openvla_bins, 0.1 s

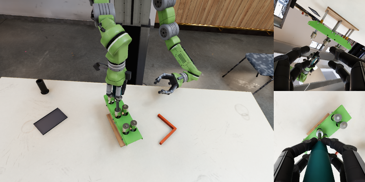R -82 11 698, -8 66 75, 26 -71 65, 7, tips 18 -11 146, 18 12 145, -18 12 145, -18 -12 145. L 128 -26 936, -88 32 -36, 38 92 -10, 42, tips 18 29 147, 18 -29 147, -18 -29 146, -18 29 147. Base. Camera 1591, 7 -66 -75

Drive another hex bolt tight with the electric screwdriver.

128 125 125 128 128 128 0 128 128 128 128 128 128 128 128 128 128 127 128 128 128 128 128 128 128 84 128 128 128 128 128 128 128 128 128 128 128 128 128 128 128
